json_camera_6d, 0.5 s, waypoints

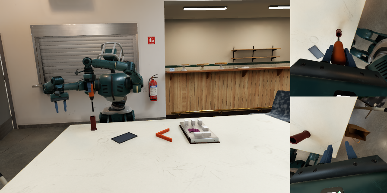R -590 97 1186, 4 98 18, -83 14 -54, 40. L -403 -46 1244, 4 98 18, -1 -18 98, 34. Base. Camera 467, -4 -98 -18
{"right": {"position": [-0.590, 0.097, 1.186], "rotation": [0.557, 0.124, -0.822, -0.830, 0.135, -0.542], "gripper": 0.040}, "left": {"position": [-0.403, -0.046, 1.244], "rotation": [-0.999, 0.042, 0.001, -0.006, -0.178, 0.984], "gripper": 0.034}, "base": [0.000, 0.000, 0.000]}

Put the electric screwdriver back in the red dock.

{"right": {"position": [-0.590, 0.097, 1.186], "rotation": [0.557, 0.124, -0.821, -0.830, 0.134, -0.542], "gripper": 0.040}, "left": {"position": [-0.402, -0.047, 1.244], "rotation": [-0.999, 0.037, 0.000, -0.006, -0.177, 0.984], "gripper": 0.000}, "base": [-0.002, -0.013, -0.001]}
